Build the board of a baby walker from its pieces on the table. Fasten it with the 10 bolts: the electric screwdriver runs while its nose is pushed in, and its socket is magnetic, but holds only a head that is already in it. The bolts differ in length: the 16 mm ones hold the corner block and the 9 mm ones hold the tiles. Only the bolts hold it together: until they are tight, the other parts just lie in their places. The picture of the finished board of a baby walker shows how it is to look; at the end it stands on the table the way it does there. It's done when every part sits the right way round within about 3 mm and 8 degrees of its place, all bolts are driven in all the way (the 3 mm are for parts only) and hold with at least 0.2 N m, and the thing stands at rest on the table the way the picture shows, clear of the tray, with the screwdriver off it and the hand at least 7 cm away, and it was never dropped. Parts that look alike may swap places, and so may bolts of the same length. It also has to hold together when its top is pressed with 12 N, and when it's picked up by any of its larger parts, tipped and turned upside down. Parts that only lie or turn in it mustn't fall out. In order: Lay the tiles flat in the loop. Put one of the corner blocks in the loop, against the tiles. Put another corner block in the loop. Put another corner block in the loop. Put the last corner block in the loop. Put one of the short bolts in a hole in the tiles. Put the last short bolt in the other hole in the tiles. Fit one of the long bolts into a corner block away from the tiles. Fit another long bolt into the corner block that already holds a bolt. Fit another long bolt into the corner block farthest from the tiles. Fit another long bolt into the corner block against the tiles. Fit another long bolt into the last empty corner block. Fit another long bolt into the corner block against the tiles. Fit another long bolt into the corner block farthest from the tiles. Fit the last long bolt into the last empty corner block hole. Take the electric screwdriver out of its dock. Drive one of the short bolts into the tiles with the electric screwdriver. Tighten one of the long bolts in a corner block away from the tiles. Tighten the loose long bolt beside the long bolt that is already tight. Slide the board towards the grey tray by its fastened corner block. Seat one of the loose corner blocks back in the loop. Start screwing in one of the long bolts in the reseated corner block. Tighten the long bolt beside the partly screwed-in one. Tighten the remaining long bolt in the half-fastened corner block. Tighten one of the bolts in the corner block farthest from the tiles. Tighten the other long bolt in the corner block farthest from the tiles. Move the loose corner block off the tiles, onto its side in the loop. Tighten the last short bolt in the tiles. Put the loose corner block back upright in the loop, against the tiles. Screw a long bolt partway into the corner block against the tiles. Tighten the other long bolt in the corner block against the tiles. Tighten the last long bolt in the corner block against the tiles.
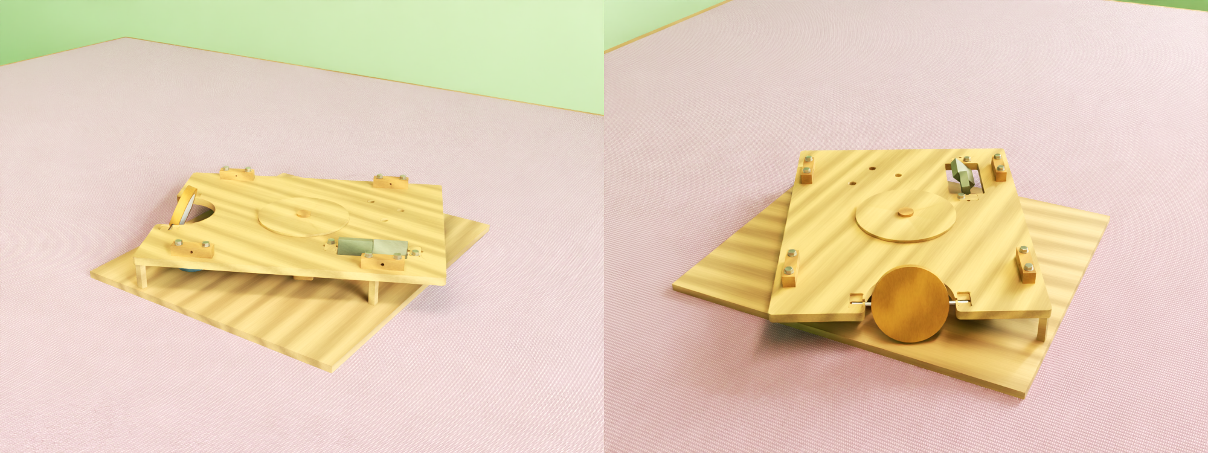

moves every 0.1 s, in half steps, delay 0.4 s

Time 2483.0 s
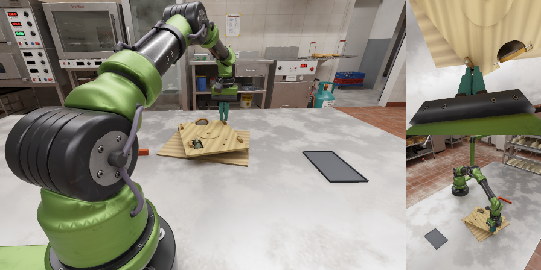C526 R515571425501600501403500524006e487494355

R501500496500580500500
R500500497500580500500
R500500497501580501500
R498500496501580501500
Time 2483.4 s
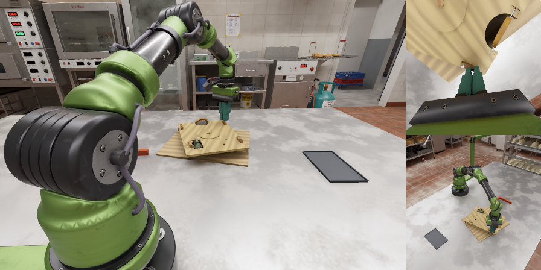C526 R516571425501600500433500574006e485494356

R497500497500568500500
R499500499500552500505
R497500500501532501500
R499500501501514501500
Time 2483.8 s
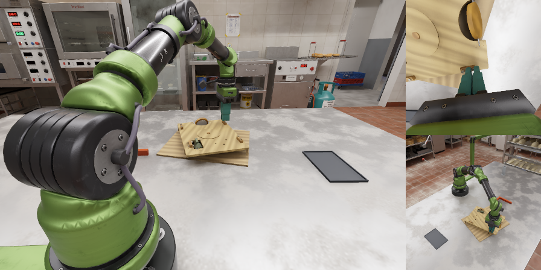C526 R517571424501600500486500599006e483494356

R499500501
hold
R503500500500490500500
R501500501500474500500
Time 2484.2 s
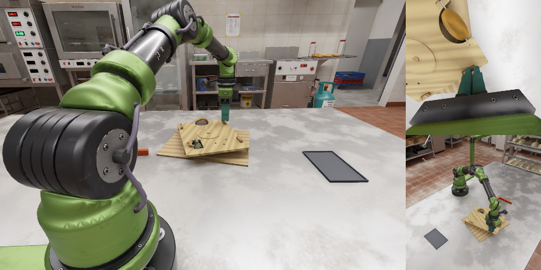C526 R517571423501600500519500598006e481494357

R501500501499452499500
R500500503499434499500
R499500504500424500500
R499500504500420500500
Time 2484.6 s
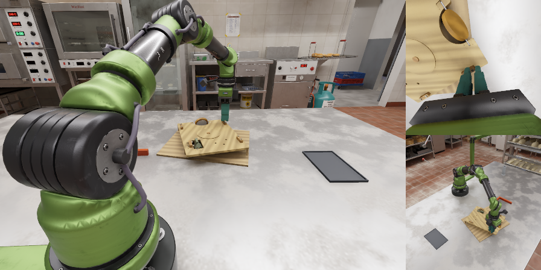C526 R516571424500600500514500599011e482494357

R499498504500420500500
R499498504500420500500
R497500503500420500500
R497500503500420500500
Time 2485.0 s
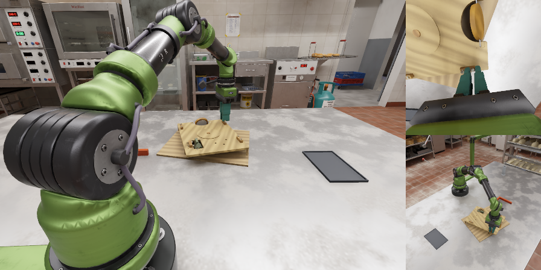C526 R516571424501600500466500594011e483494356

R497500503500420500500
R499500501499420499500
R497500500499420499500
R493500502500420500500
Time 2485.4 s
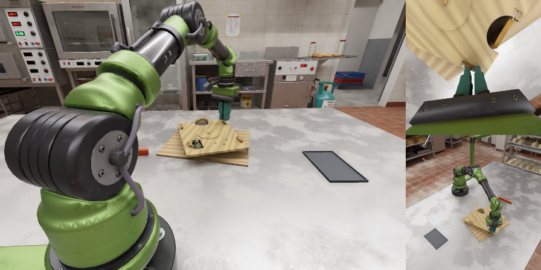C526 R516571425501600500419500559011e486494356

R494500500500420500500
R496500499500420500500
R497500497499420501500
R497500497497420500500
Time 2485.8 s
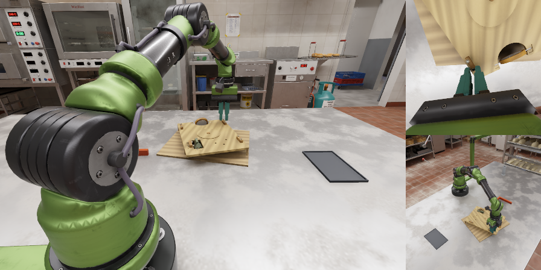C526 R515571426501600500400501504011e488494355

R498500496499420499500
R496500496500420500500
R496500496500420500500
R497502497500420500500
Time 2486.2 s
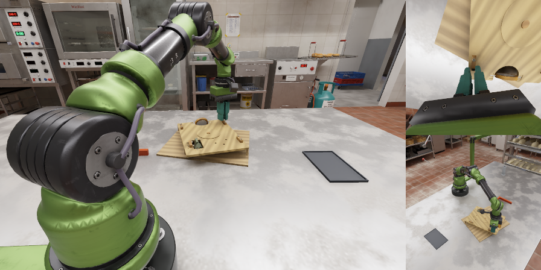C526 R514570425500600500415500448011e490494354

R498502496500420500500
R498500496500420500500
R500498497500420500500
R500500497500420500500
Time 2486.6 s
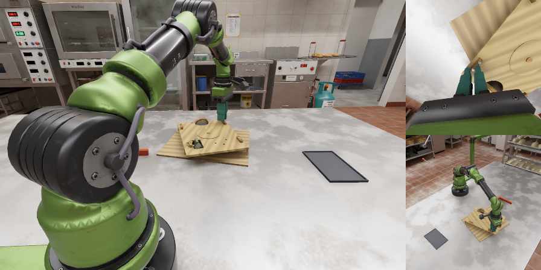C526 R513571425501600500458500409011e491493353

R500500497500432500500
R500500497500448500500
R501500499500466500500
R501500499
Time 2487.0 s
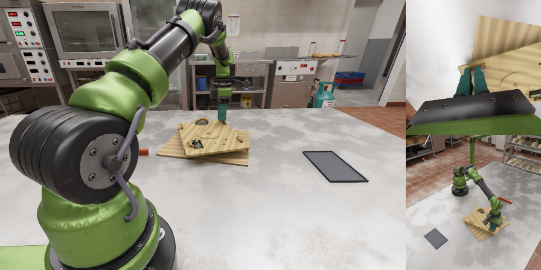C526 R513571424500600500516500401011e493492351

hold
hold
hold
hold
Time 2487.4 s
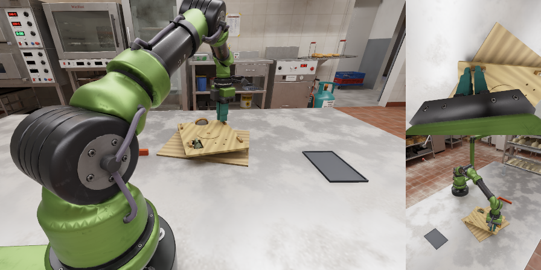C526 R513571423500600500548500412011e495492350

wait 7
R500500500500500500497
R500500500500500500508
hold
hold
R499500501500500500497
hold
R500500500500500500497
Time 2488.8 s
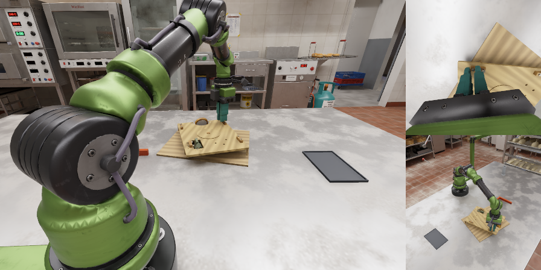C526 R513571423500600500548500412011e495492350

hold
hold
hold
R500500500500504500500
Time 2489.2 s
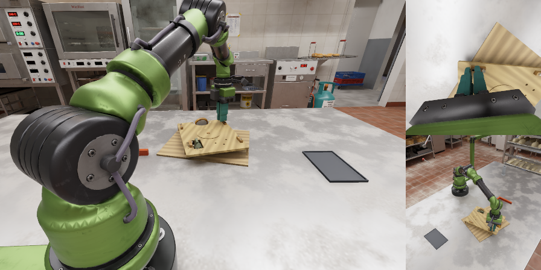C526 R513571423500600500548500412009e495492350

R501500501500518500500
R500500503500538500500
R500498503500560500500
R500498506500574500500
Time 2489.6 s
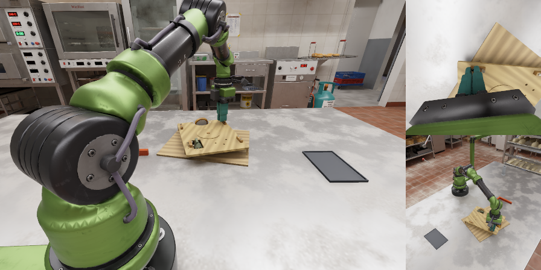C526 R513571423500600500548500412006e495492350

R502500504500578500500
R502500504501580499500
R503500506501580499500
R504500504500580500500
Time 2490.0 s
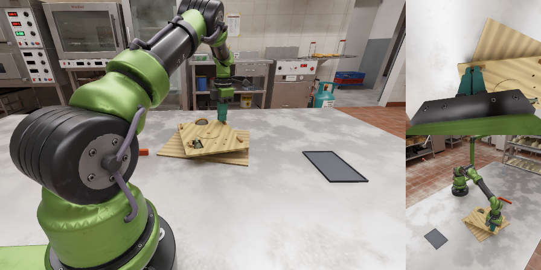C526 R513571424500600500530500405006e494492351

R504500504500580500500
R504500504500580500500
R504498504500580500500
R504498504501580499500
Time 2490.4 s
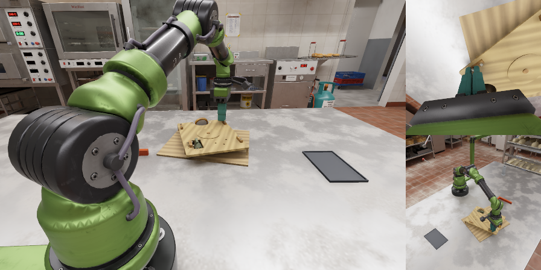C526 R513571425500600500466500406006e492493352

R503500503501580499500
R503500503500580500500
R504500501500580500500
R504500501500580500500
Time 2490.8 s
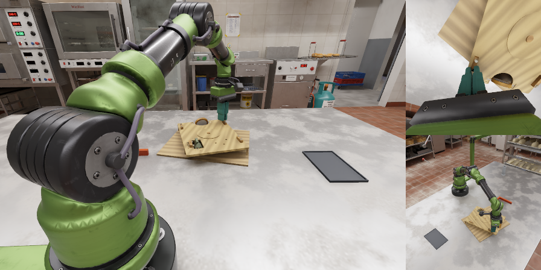C526 R514571425500600500424500435006e490494354

R504500501501580499500
R503500500501580499500
R503500500503578500500e499498499
R503500500501580501500
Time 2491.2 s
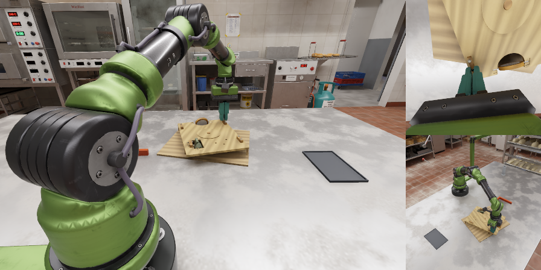C526 R515571426500600500400500496006e488495355

R501500499501580501500
R503500497500580500500
R503500497500580500500
R503500497500580500500
